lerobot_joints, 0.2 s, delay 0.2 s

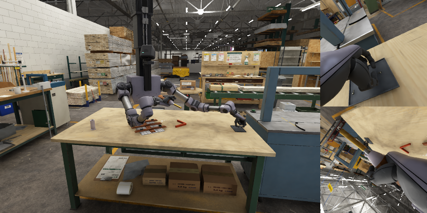R joints 47 -5 76 -90 96 -49, 538 28 1148, -4 80 60, -19 58 -79, 0, tips 35 62 104, 21 37 68, 5 36 68, -11 31 64, -25 29 62. L joints 32 45 58 19 -66 48, 538 718 785, 14 -11 -98, -44 -90 4, 1, tips 15 -35 109, 22 -58 110, 5 -43 74, -11 -40 66, -27 -37 59. Torso joints 308. Base. Camera 1589 -565 1384, -88 41 -26, 42 91 0
{"right_j1.pos": 47.1, "right_j2.pos": -4.8, "right_j3.pos": 76.4, "right_j4.pos": -89.8, "right_j5.pos": 95.8, "right_j6.pos": -48.6, "right_grip.pos": 0, "right_thumb_x.pos": 34.7, "right_thumb_y.pos": 62.5, "right_thumb_z.pos": 103.7, "right_index_x.pos": 21.1, "right_index_y.pos": 37.2, "right_index_z.pos": 68.4, "right_middle_x.pos": 5.0, "right_middle_y.pos": 35.7, "right_middle_z.pos": 68.5, "right_ring_x.pos": -10.6, "right_ring_y.pos": 31.5, "right_ring_z.pos": 64.3, "right_little_x.pos": -25.2, "right_little_y.pos": 29.2, "right_little_z.pos": 61.8, "left_j1.pos": 32.2, "left_j2.pos": 44.7, "left_j3.pos": 58.3, "left_j4.pos": 19.2, "left_j5.pos": -66.2, "left_j6.pos": 48.2, "left_grip.pos": 1, "left_thumb_x.pos": 15.2, "left_thumb_y.pos": -34.7, "left_thumb_z.pos": 108.7, "left_index_x.pos": 21.8, "left_index_y.pos": -57.7, "left_index_z.pos": 109.6, "left_middle_x.pos": 5.0, "left_middle_y.pos": -43.4, "left_middle_z.pos": 74.1, "left_ring_x.pos": -11.3, "left_ring_y.pos": -40.2, "left_ring_z.pos": 65.6, "left_little_x.pos": -27.0, "left_little_y.pos": -37.3, "left_little_z.pos": 59.2, "t1.pos": 308.4, "forward.pos": 0.0, "left.pos": 0.0, "turn_left.pos": 0.0}

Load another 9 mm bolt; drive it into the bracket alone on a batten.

{"right_j1.pos": 47.3, "right_j2.pos": -4.8, "right_j3.pos": 76.4, "right_j4.pos": -90.0, "right_j5.pos": 96.0, "right_j6.pos": -48.3, "right_grip.pos": 0, "right_thumb_x.pos": 33.9, "right_thumb_y.pos": 65.1, "right_thumb_z.pos": 102.3, "right_index_x.pos": 20.1, "right_index_y.pos": 46.6, "right_index_z.pos": 56.5, "right_middle_x.pos": 7.0, "right_middle_y.pos": 45.6, "right_middle_z.pos": 58.1, "right_ring_x.pos": -9.6, "right_ring_y.pos": 43.5, "right_ring_z.pos": 52.4, "right_little_x.pos": -25.2, "right_little_y.pos": 40.3, "right_little_z.pos": 45.9, "left_j1.pos": 32.6, "left_j2.pos": 42.5, "left_j3.pos": 56.0, "left_j4.pos": 15.9, "left_j5.pos": -64.6, "left_j6.pos": 50.7, "left_grip.pos": 1, "left_thumb_x.pos": 15.9, "left_thumb_y.pos": -34.4, "left_thumb_z.pos": 108.2, "left_index_x.pos": 21.8, "left_index_y.pos": -57.8, "left_index_z.pos": 109.7, "left_middle_x.pos": 5.0, "left_middle_y.pos": -43.4, "left_middle_z.pos": 73.9, "left_ring_x.pos": -11.4, "left_ring_y.pos": -40.1, "left_ring_z.pos": 65.6, "left_little_x.pos": -27.3, "left_little_y.pos": -37.5, "left_little_z.pos": 58.9, "t1.pos": 308.6, "forward.pos": 0.0, "left.pos": 0.0, "turn_left.pos": 0.0}
